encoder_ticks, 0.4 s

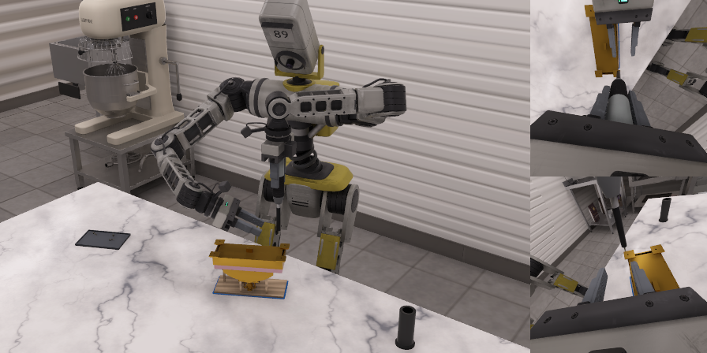R joints 62 27 -75 77 -52 61 -79, 449 38 163, -26 87 -43, 96 28 -1, 42. L joints 117 28 -103 93 -67 88 -28, 448 100 315, 1 -1 -100, -100 0 -1, 31. Torso joints 410. Base. Camera 1891 715 1031, -83 -38 -41, -41 91 -2
2754,2355,1200,2922,1461,2741,1149,42,3376,2370,874,3106,1289,3054,1726,31,410,0,0,2048

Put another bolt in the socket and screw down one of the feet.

2809,2255,1146,2874,1386,2688,1236,42,3380,2407,852,3124,1282,3045,1702,21,410,0,0,2048
